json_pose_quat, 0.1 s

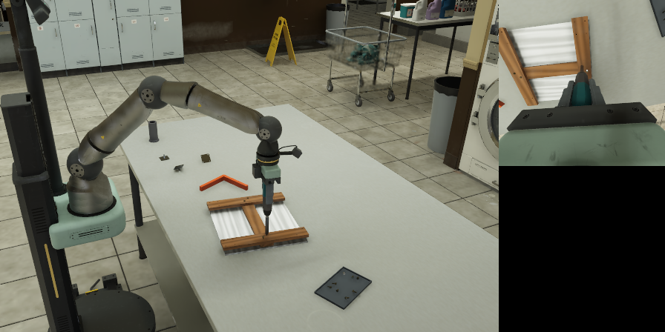R 525 -400 168, 1 0 -100, -17 -99 0, 27. Base. Camera -35 -1540 919, 36 82 -45, 92 -40 0
{"arm": {"position": [0.525, -0.400, 0.168], "rotation": [0.002, 0.996, -0.084, 0.005], "gripper": 0.027}, "base": [0.000, 0.000, 0.000]}

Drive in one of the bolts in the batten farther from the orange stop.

{"arm": {"position": [0.525, -0.400, 0.162], "rotation": [0.001, 0.996, -0.084, 0.003], "gripper": 0.001}}
